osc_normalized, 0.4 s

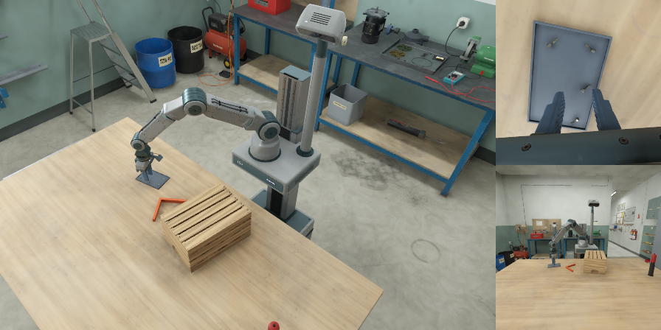R 508 -382 39, 0 0 -100, 88 48 0, 34. Base. Camera 1187 840 1351, -56 -47 -68, -66 75 2

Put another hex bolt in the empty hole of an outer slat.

[0.003, -0.003, -0.020, 0.001, -0.010, 0.804, 0.46, 0.000, 0.000, 0.000]
